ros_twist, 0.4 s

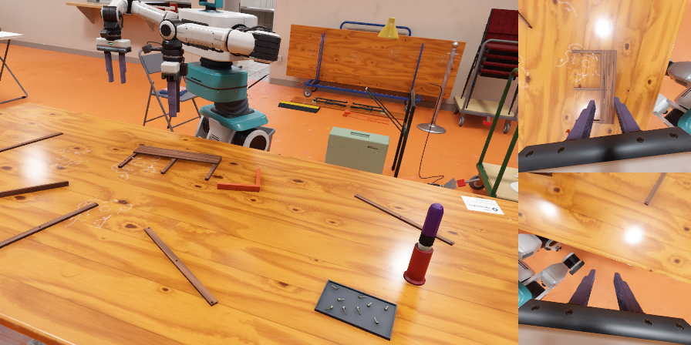R 374 -251 178, 0 0 -100, 64 -77 0, 44. L 375 249 179, 0 0 -100, -65 -76 0, 44. Base. Camera 964 1356 570, -60 -67 -44, -76 64 7

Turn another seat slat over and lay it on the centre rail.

right_twist: {linear: {x: 0.000, y: 0.000, z: 0.000}, angular: {x: 0.00, y: 0.00, z: 0.00}}
right_gripper: {position: 0.044}
left_twist: {linear: {x: 0.102, y: 0.046, z: -0.033}, angular: {x: 0.04, y: -0.21, z: 0.27}}
left_gripper: {position: 0.047}
cmd_vel: {linear: {x: 0.000, y: 0.000}, angular: {z: 0.000}}
